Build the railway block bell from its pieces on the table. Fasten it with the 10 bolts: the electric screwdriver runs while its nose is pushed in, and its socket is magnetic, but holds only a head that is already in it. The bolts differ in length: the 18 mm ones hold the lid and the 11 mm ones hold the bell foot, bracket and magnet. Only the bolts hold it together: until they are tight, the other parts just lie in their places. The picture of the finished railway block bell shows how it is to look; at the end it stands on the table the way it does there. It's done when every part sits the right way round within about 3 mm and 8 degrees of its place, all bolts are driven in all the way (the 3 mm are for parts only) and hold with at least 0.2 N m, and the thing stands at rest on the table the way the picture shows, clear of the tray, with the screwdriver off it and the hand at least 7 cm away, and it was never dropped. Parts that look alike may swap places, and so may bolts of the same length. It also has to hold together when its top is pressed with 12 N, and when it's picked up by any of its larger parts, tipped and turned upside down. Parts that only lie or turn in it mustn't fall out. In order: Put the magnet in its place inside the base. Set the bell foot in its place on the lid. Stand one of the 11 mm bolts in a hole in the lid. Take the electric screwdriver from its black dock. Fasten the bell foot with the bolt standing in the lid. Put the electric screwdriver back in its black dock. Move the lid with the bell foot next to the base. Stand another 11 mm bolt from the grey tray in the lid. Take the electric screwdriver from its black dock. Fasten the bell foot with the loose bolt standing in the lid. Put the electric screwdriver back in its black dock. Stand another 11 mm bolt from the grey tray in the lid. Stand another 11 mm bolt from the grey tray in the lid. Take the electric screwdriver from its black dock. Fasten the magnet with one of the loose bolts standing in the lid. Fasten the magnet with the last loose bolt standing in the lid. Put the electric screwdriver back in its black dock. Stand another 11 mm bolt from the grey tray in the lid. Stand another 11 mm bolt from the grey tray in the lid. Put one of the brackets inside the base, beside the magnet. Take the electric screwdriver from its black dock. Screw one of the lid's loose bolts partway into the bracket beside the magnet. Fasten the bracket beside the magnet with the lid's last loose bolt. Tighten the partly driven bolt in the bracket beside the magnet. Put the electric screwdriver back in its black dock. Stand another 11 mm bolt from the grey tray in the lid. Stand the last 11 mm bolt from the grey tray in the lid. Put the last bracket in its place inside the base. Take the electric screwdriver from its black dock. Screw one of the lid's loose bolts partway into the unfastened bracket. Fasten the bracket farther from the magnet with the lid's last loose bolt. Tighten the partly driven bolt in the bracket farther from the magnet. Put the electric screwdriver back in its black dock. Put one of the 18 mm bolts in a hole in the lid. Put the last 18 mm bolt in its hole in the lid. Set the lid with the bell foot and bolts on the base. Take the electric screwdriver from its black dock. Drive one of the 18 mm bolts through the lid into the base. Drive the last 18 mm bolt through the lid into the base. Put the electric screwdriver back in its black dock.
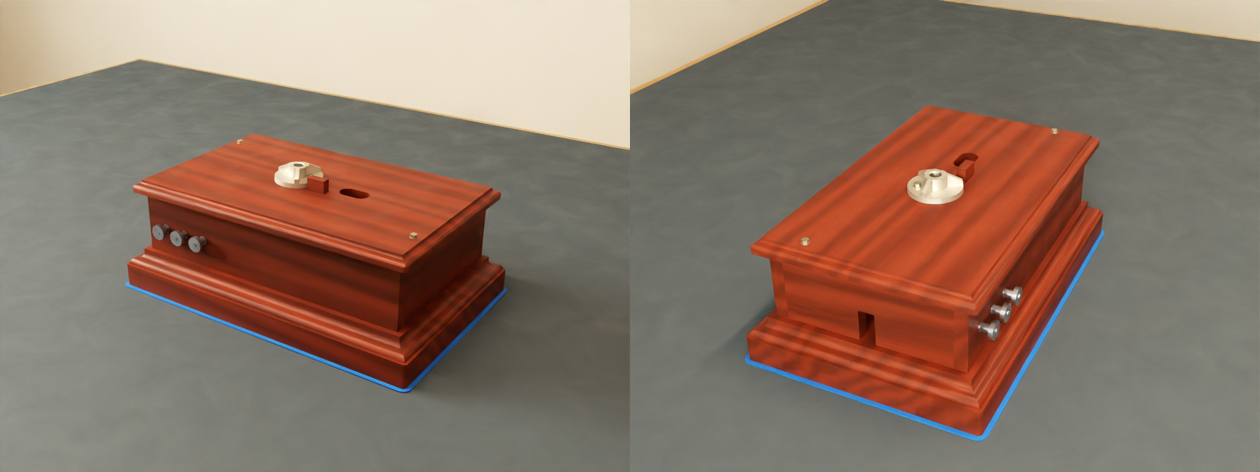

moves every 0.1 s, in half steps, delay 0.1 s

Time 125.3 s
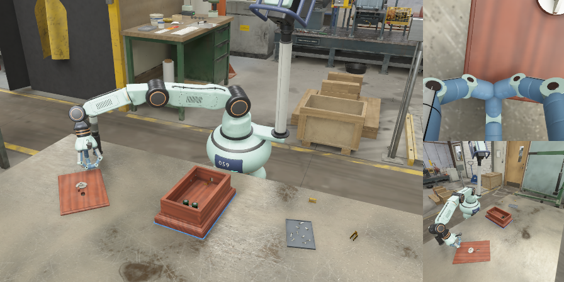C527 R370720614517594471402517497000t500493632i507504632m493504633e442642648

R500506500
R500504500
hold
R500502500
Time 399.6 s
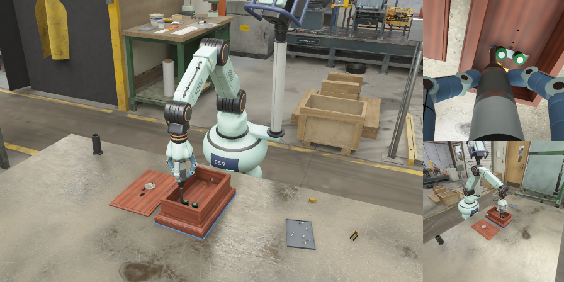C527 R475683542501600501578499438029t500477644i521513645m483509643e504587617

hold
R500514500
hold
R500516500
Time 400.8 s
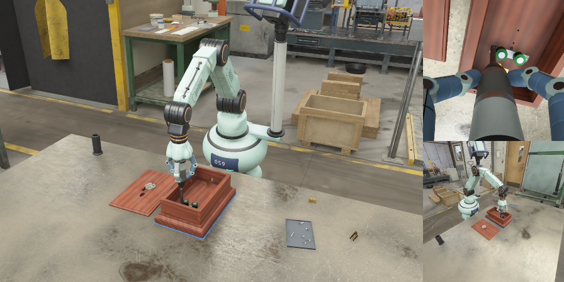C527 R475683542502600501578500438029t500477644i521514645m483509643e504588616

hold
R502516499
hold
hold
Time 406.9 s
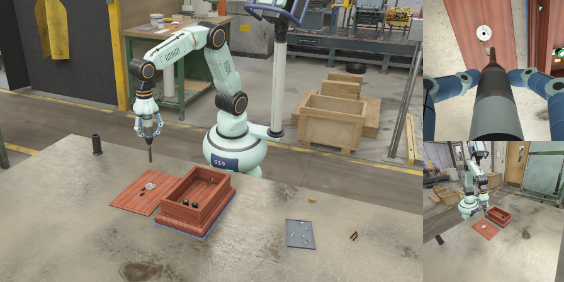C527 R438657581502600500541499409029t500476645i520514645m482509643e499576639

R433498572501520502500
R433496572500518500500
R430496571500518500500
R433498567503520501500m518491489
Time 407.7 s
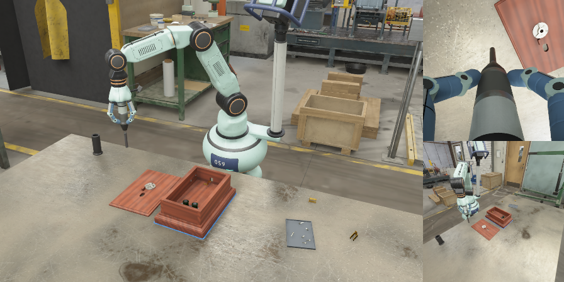C527 R408657612502600499512499401029t500476645i520514645m482509643e485579645

R434496569500518500500
R434498569501518502500
R430500571501520502500
R432500570500520500500
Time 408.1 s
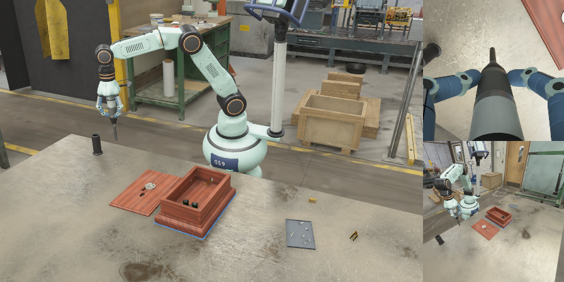C527 R393657628502600498497499400029t500476645i520514645m482509643e474585649

R433502572500520500500
R435504571501520502500
R433504572501520502500
R436506568500520500500
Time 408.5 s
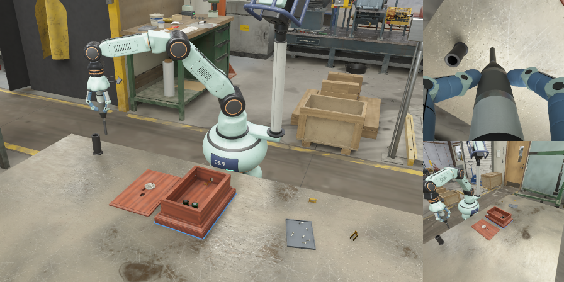C527 R378658644502600498482498402029t500476645i520513645m482509643e462593656

R440510564500520500500
R450512552501518502500
R461512542501516502500
R473514527500514500500
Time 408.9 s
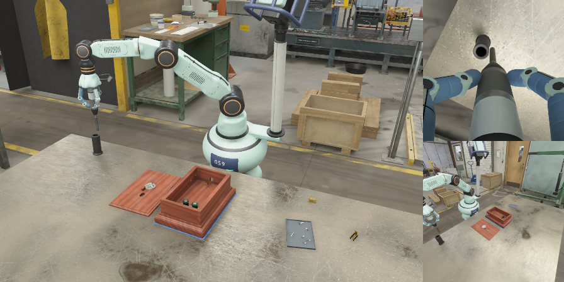C527 R366660657502600498467499406029t500476645i520513645m482509643e451605662

R485516514500512500500
R493512508
R499504503501502502500
Ri480484487
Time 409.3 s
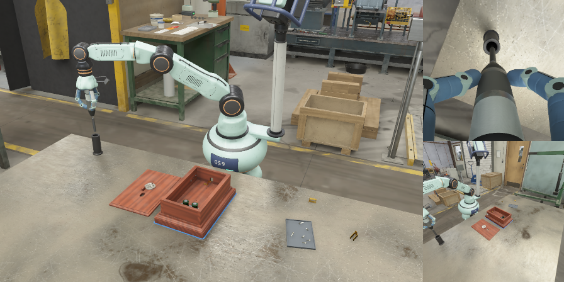C527 R363664660502600498461499408029t500476645i520513645m482509643e448608664

hold
hold
Rt500518491
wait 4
R500502500t500517492i477485486m517491490
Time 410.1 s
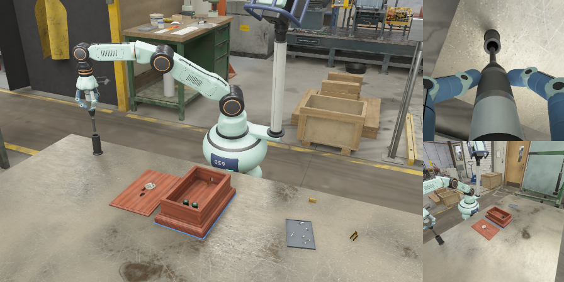C527 R363664660501600498461499408029t500477645i520513645m483509643e449607664

R500514500
R500532500499500498500
R500550500
R500566500
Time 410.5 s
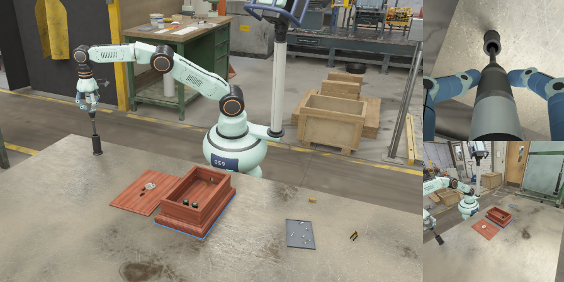C527 R363669660502600498461499408029t500477645i520514645m482509643e448608663

R500572500
R502570499
R500556500
R500542500
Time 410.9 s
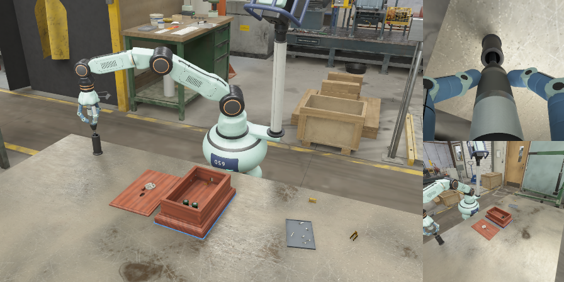C527 R363685660502600498461499408029t500477645i520514645m482509643e447610662

R503532501
R502518499
R500506500
hold
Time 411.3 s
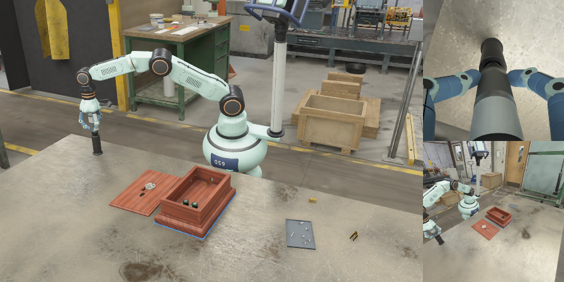C527 R363691660502600498461499408029t500476645i520514645m482509643e447611662

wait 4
R497498499
hold
hold
Rt500510496i486491493m511495495
Rt500502499i497498499m502499499
Rt500498500i501501500m499501500
Rt500497500i503502500m497502500
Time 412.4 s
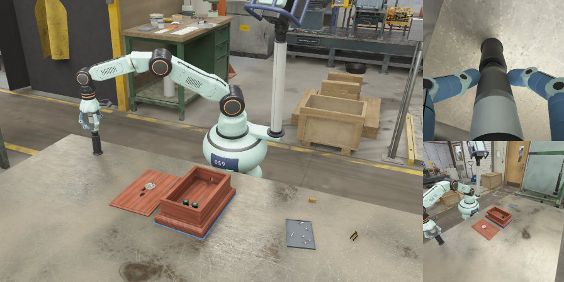C527 R363691660502600498461499408033t500474645i522514646m481509644e447611662

R500498500t500497500
Rm498501500
Ri502501500m497502501
R500502500t500498501i503501501m495503502
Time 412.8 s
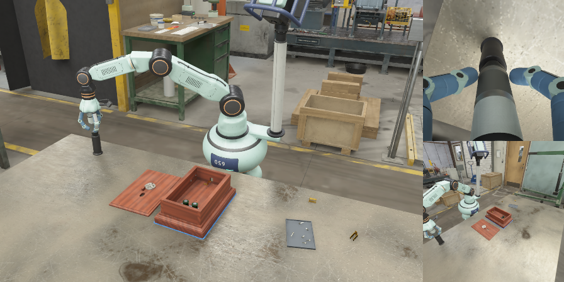C527 R363691660502600498461499408038t500472645i524516646m479511644e447611662

Rt500490502i509504501m489508503
R500500500t500490501i509504501m490507502
R500498500m492506501
Rt500497500
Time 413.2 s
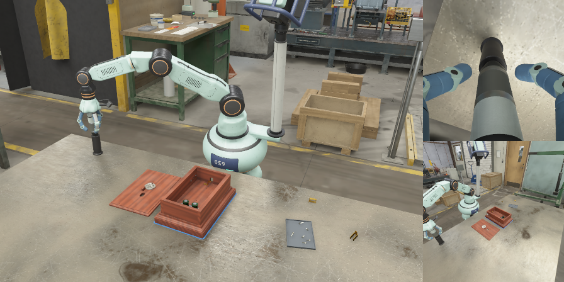C527 R363691660502600498461499408058t500462646i532519647m469518646e447611662

R500498500
Ri501500500
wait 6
R500494500
R500482500
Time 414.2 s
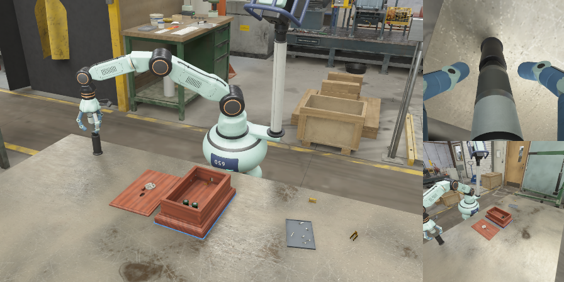C527 R363690660502600498461499408061t500461647i534520647m467519646e447611662

R500464500
R500446500
R498428501
R498418501
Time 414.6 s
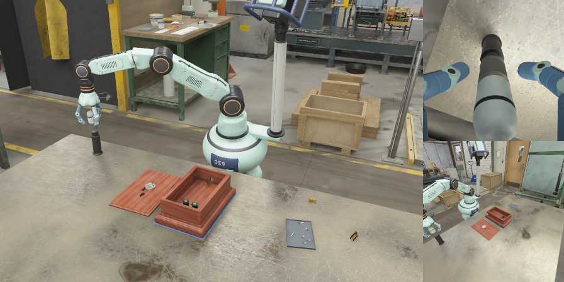C527 R363679660502600498461499408061t500461647i534520647m467519646e448609663

R499416498
R499424498
R500438500
R500452500
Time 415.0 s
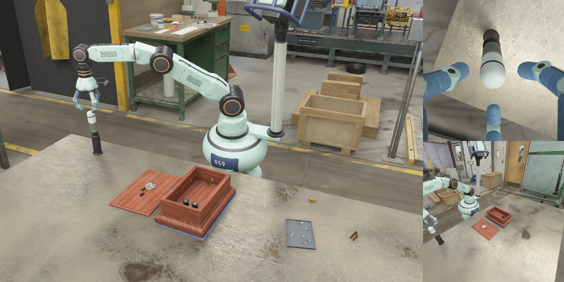C527 R363662660502600498461499408061t500461647i534520647m467519646e448609664

R500468500
R501486502
hold
R500500500
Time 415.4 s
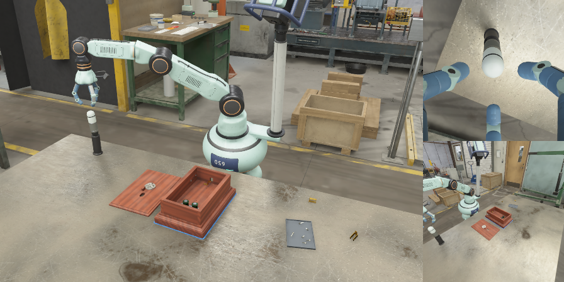C527 R363657660502600498461499408061t500461647i534520647m467519646e447610665

hold
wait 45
Rt500497501i503501501m497502501
Rt500486503i512507503m487507503
Rt500474503i525515502m477513503
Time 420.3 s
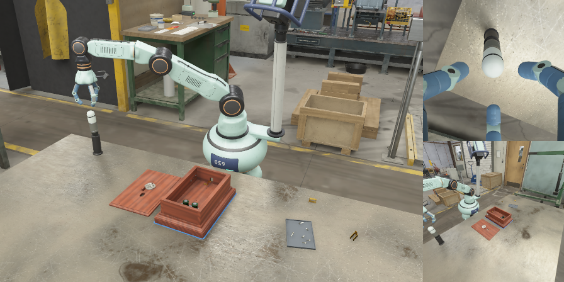C527 R363657660502600498461499408069t500457648i537521648m463521647e447610665

Rt500467500i531518499m469518500
Rt500473498i525515497m475514498
Ri516509497m483510497
Rt500491498
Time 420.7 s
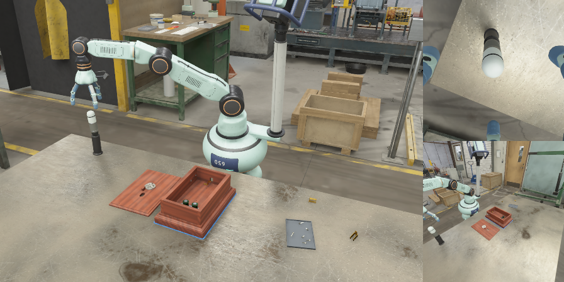C527 R363657660502600498461499408140t500423648i568540647m432539648e447610665

Rt500494498
hold
Rt500499500
Rt500502500i498499500m502499500
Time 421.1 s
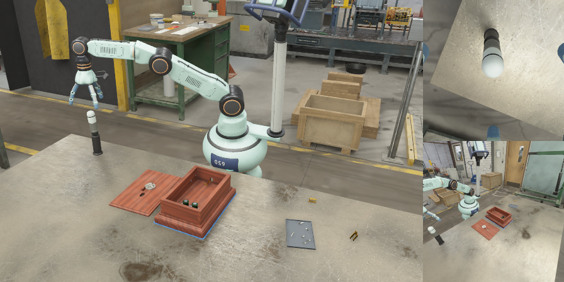C527 R363657660502600498461499408142t500417646i571541647m429541647e447610665

R504492496500498500500t500506502i495497502m505497502
R513484491500494500500t500510503i490494504m510494504
R533486477500490500500t500516503i481489505m519489505
R555496463500486500500t500519503i475485505m525486505
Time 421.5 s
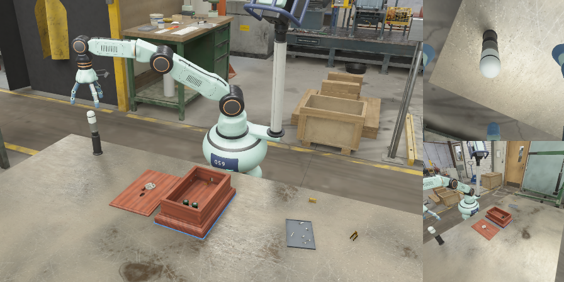C527 R368655656502600498466498406119t500431650i558533651m443533651e451604663

R572506452500484500500t500518502i476486503m524486503
R581516448500484500500t500514500i481489499m519489499
R584520444502484499500t500509499
R581518443501484497500t500509498i491495496m509495496
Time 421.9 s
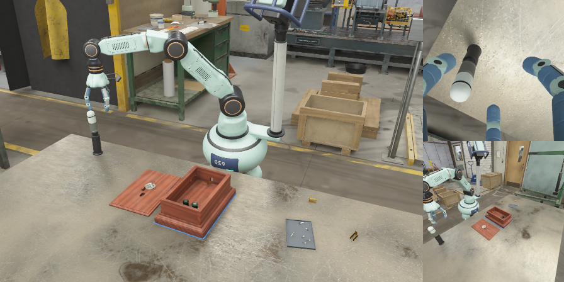C527 R383658646502600498477499403074t500448650i536521652m464521652e468588655

R579518444499484498500t500492496i514508495m486508495
R580516446499484498500t500494497i514508496m486508496
R583516447499484498500t500492498i516509497m484509497
R585518446499482498500t500501499i505503498m495503498
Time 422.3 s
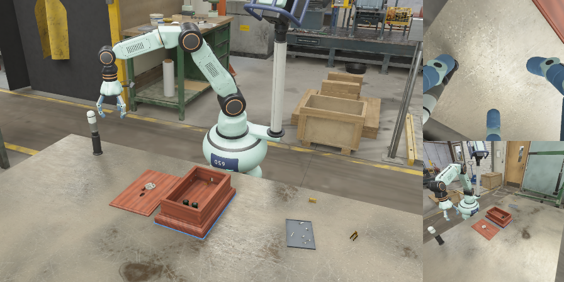C527 R404663632503600498491499400096t500443647i548528647m452528647e483579651

R584520444499482498500
R581518443499482498500t500504500i497498500m502499500
R579518444499482498500t500506500i495497500m504497500
R579522444499482498500m505497500
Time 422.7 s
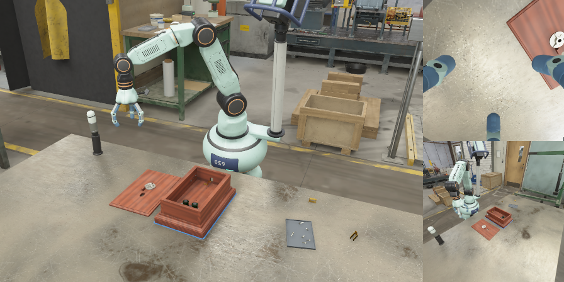C527 R420666621503600498503498400091t500447647i546527646m453527647e495574648

R579524444499482498500i495497500
R580524446499482498500t500507499i493496499m507496500
R580524446499482498500t500502500i497498500m503499500
R581522448499482498500t500509499i489494499m511494499
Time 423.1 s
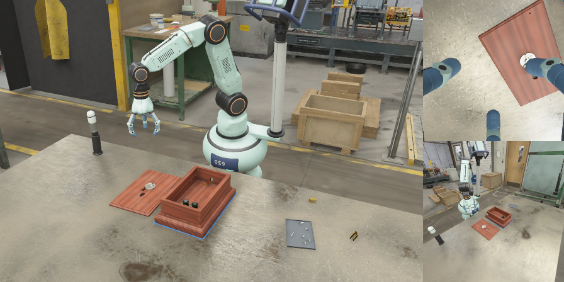C527 R437672609504600499517498401077t500454646i540523646m460523647e504571648

R582520445499480498500t500516497i481489496m520489495
R584518444497480499500t500521496i475486493m525485493
R582520445499482498500t500518494i479488491m522487491
R582522445499480498500t500511495i487492492m513492493
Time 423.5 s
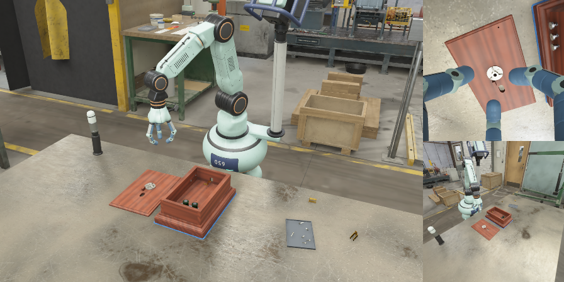C527 R456676597504600500531499405028t500473642i517510640m483510640e509570647

R583522443498480496500t500506495i489493483m511494484
R581522443498480496500t500507490i494497487m505497487
R579522444497480499500t500510485i495497489m505497488
R581522443497480499500t500509487i498499496m503499495
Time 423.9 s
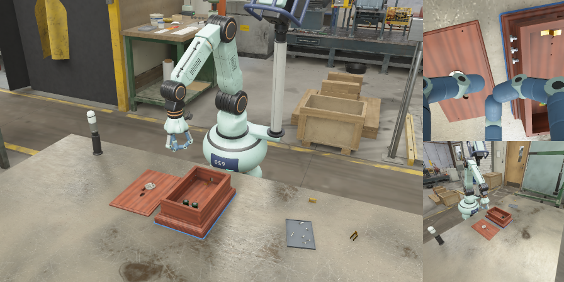C527 R474681584505600500546498411006t500484631i507504625m492504625e512571645

R584522444496480497500t500504495i499500500m501499499
R579522444498480496500t500508500i493496500m508496499
R579520443499480498500i492496499m508496498
R578518441497480499500t500507499i490495496m510495495
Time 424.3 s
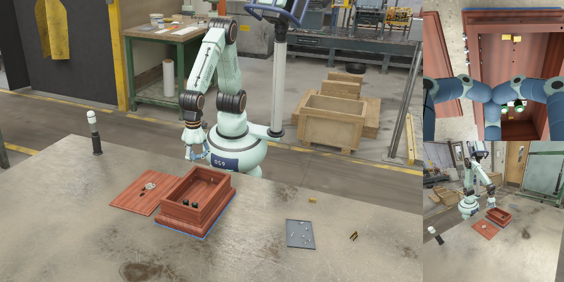C527 R492686572505600500559497419000t500491628i506503627m493503627e513573638

R579522443496480497500t500508497i490495494m511495493
R579526444498482496500t500507497i491496494m509496494
R581522443499482498500t500497504i504503504m497503504
R581518448497480499500i504503504
